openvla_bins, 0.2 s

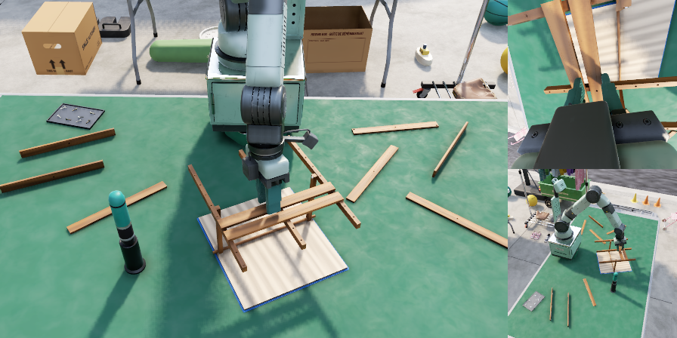R 31 67 991, 6 81 58, -42 -51 75, 30. Camera 910, 0 -73 -68

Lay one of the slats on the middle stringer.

135 113 120 129 125 126 82
